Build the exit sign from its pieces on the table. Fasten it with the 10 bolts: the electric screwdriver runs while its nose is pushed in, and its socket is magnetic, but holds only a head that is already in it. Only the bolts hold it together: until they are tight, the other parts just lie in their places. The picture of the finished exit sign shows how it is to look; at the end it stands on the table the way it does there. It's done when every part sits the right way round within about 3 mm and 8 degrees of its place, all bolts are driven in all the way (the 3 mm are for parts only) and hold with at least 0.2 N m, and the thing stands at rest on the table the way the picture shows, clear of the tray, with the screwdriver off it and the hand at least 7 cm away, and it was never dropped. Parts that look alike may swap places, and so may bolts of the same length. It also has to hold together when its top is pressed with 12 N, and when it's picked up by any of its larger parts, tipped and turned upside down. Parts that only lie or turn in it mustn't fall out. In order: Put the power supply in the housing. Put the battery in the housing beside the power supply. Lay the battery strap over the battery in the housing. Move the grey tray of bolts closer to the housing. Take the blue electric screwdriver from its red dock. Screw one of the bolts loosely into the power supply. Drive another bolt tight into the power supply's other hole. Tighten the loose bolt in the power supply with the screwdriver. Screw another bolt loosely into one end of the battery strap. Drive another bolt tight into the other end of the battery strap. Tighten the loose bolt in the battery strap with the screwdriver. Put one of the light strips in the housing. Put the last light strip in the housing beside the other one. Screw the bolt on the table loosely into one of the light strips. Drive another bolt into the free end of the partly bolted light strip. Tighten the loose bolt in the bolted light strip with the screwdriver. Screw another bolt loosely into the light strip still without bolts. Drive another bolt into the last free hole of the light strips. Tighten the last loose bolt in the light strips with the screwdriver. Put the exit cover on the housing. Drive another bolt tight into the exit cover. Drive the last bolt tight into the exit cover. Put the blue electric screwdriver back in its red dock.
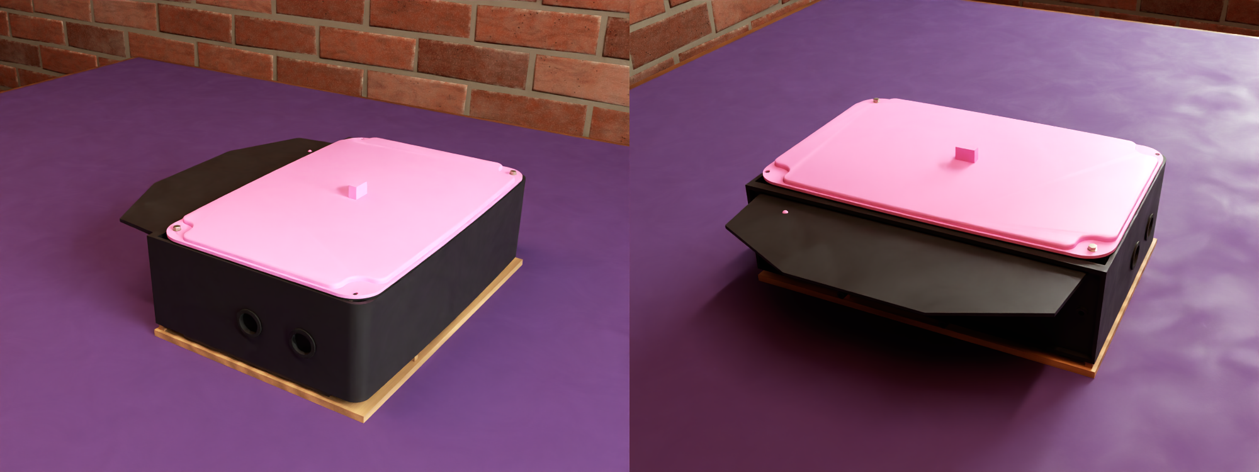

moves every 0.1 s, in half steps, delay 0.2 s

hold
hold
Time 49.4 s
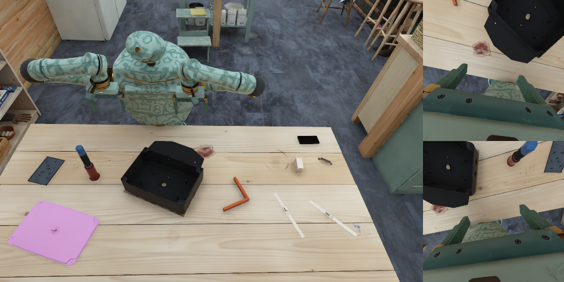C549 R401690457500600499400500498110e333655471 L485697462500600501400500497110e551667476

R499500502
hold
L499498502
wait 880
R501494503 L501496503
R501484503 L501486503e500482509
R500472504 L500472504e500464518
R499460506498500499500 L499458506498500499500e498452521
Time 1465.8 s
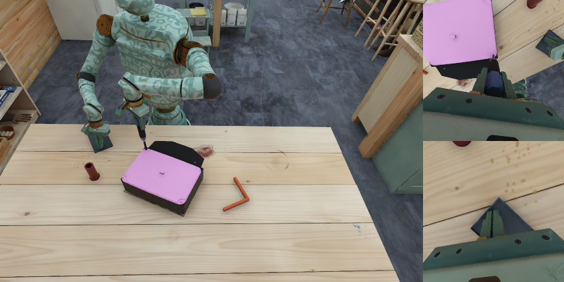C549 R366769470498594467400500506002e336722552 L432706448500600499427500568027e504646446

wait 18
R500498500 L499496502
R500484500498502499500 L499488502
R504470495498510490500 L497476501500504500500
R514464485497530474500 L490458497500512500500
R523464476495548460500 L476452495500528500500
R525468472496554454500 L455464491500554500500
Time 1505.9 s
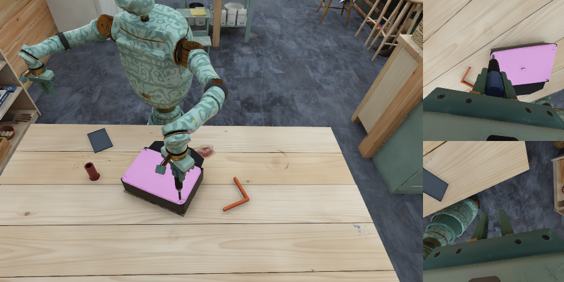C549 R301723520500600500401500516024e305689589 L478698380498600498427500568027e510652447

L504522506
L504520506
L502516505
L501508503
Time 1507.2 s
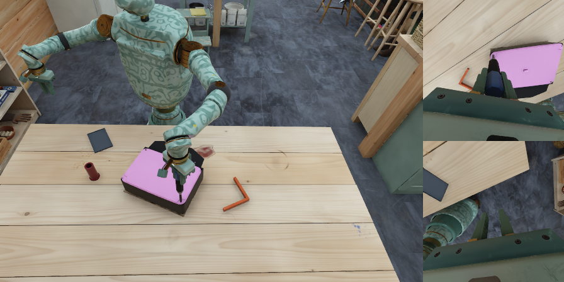C549 R301723520500600500401500516024e305689588 L479705381498600498427500568027e512656447

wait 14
L501500503
L501504503
L501504503
L501500503503500499500
L500498500
L501498498
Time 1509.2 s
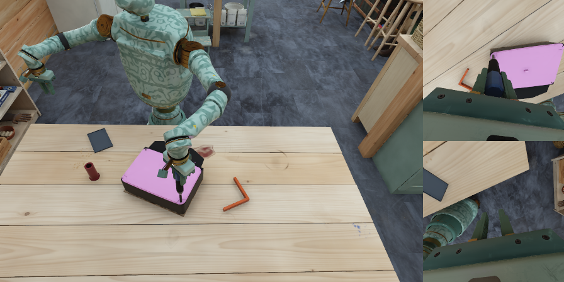C549 R301723520500600500401500516024e305689589 L479706381498600498427500568027e512656447

L501498498
L501498498
hold
hold
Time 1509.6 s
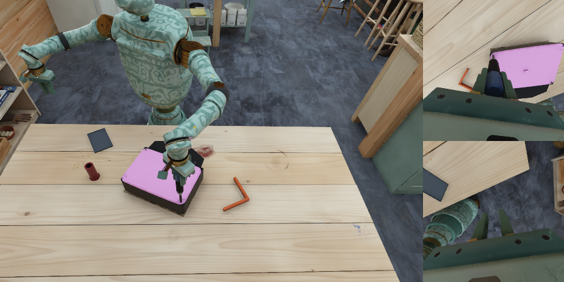C549 R301723520500600500401500516024e305689589 L479706380498600499427499568027e511656447

hold
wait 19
L501502503
L502504505
L502508505
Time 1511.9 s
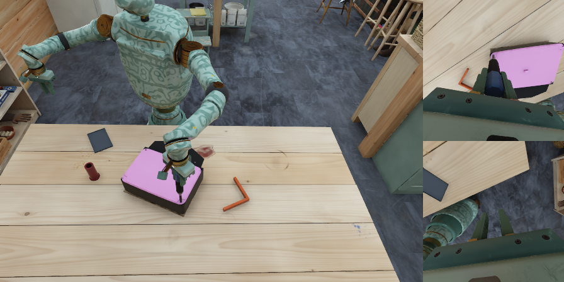C549 R301723520500600500401500516024e305689588 L479706380498600500427499568027e511656447

L503512504
hold
hold
hold
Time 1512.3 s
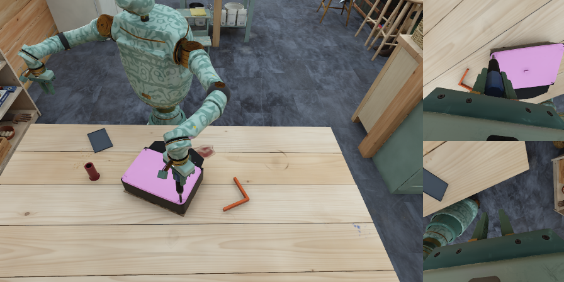C549 R301723520500600500401500516024e305689588 L479706381498600498427500568027e512657447

L502508501
hold
hold
L501508503
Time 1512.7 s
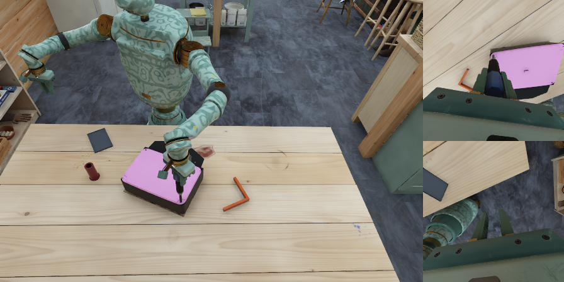C549 R301723520500600500401500516024e305689588 L479707381498600498427500568027e512657447

hold
hold
hold
hold
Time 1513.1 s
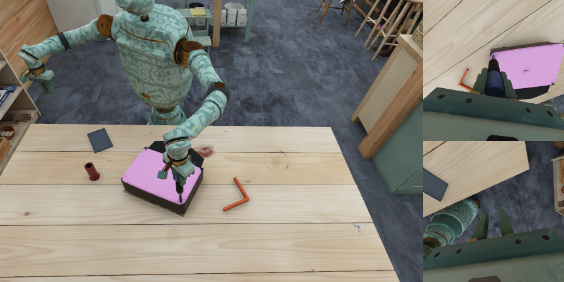C549 R301723520500600500401500516024e305689588 L478707381498600498427500568027e512657447

hold
hold
hold
L502508501
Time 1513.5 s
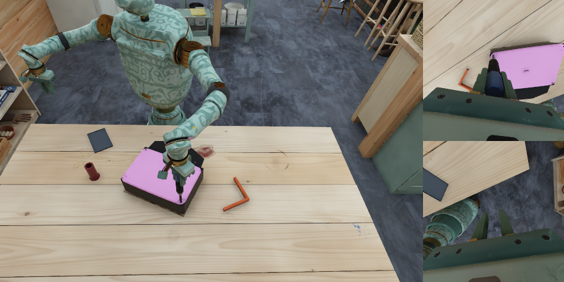C549 R301723520500600500401500516024e305689588 L478707381498600498427500568027e512657447

hold
hold
hold
hold
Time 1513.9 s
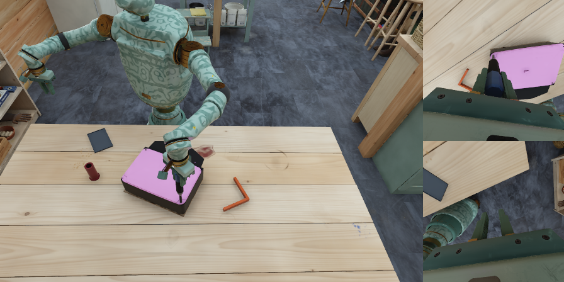C549 R301723520500600500401500516024e305689589 L478707381498600499427500568027e512657447

L502508501
hold
hold
L501506503
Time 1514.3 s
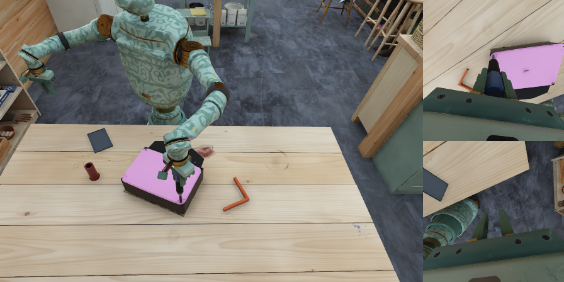C549 R301723520500600500401500516024e305689589 L479707381498600499427500568027e512657447

hold
hold
hold
hold
